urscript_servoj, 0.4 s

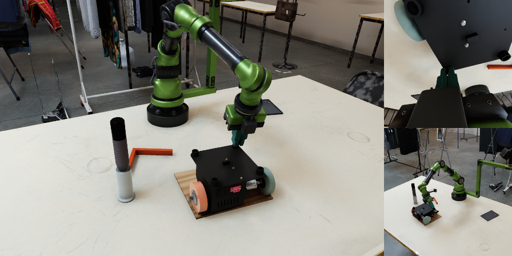R joints 19 41 30 79 -41 99 -4, 434 26 124, -31 11 -94, -28 -96 -2, 6. Camera 999 -427 557, -77 42 -49, 47 88 2
servoj([0.3251, 0.7182, 0.5186, 1.3708, -0.7093, 1.7274, -0.0675])
rq_move(239)

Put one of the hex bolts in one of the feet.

servoj([0.3243, 0.7218, 0.5170, 1.3699, -0.7092, 1.7231, -0.0650])
rq_move(255)
